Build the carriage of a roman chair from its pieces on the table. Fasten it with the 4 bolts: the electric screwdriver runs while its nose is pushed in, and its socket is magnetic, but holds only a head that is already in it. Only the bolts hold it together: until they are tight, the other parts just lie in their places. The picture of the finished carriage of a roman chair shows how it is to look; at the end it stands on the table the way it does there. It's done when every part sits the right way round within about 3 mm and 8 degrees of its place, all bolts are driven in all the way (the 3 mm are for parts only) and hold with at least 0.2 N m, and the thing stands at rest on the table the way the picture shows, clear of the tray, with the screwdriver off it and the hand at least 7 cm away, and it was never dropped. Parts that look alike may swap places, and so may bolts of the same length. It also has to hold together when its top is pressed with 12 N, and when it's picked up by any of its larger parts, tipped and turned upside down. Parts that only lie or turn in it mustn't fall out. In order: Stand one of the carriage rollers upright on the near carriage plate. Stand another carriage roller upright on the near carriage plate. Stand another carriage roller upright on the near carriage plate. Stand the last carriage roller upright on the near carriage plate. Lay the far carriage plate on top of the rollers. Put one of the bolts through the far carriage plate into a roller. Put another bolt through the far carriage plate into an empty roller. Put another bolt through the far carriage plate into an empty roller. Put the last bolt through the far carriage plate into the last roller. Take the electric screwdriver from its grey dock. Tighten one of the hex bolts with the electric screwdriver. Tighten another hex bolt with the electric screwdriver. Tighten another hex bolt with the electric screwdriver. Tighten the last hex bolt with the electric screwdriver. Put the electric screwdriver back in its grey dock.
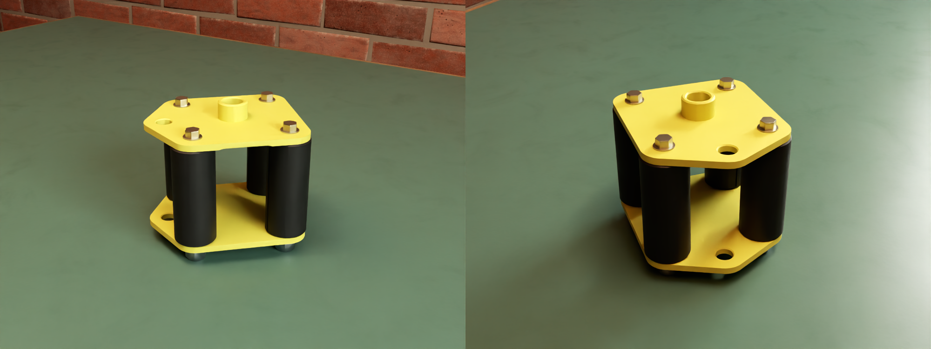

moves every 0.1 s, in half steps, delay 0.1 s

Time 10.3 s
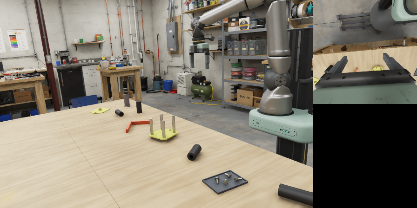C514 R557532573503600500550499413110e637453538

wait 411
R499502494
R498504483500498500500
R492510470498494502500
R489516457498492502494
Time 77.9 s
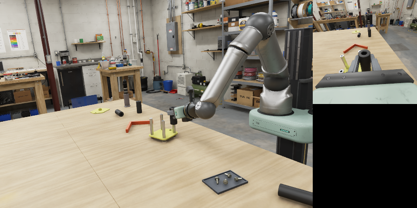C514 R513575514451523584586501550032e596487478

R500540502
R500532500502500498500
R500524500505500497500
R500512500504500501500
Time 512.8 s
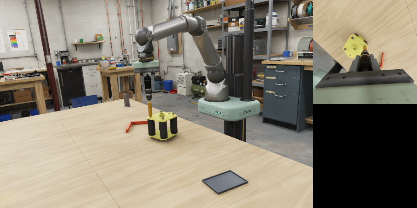C514 R486546509499600498400499500030e553477570

R500512498
hold
hold
R498510498
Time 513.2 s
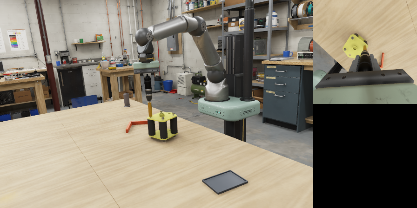C514 R486547509499600498400499500030e553477570

hold
R498512498
hold
R500510500
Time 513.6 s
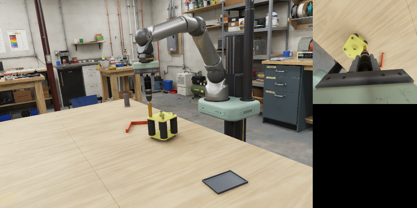C514 R486547508499600498400499500030e553477570

R500510500
R500512500
hold
hold
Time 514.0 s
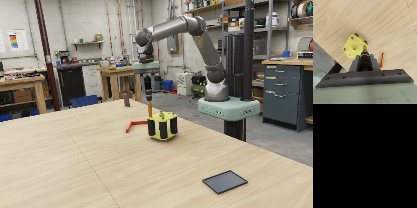C514 R486547509499600498400499500030e553477570

hold
R500512498
hold
hold
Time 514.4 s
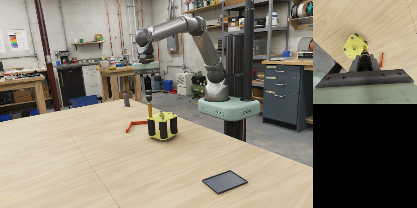C514 R486548509499600498400499500030e553477570

hold
hold
hold
hold
